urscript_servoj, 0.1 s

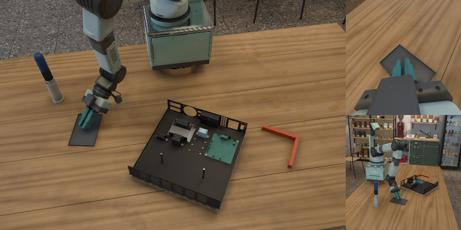R joints 38 66 -11 127 -1 -63 13, 321 -400 33, 50 -59 -63, -76 -65 0, 11. Camera 1050 -164 892, -64 8 -76, 15 99 -2
servoj([0.6635, 1.1556, -0.1884, 2.2126, -0.0133, -1.1007, 0.2217])
rq_move(225)

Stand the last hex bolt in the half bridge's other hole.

servoj([0.6644, 1.1734, -0.1864, 2.2010, -0.0105, -1.1063, 0.2217])
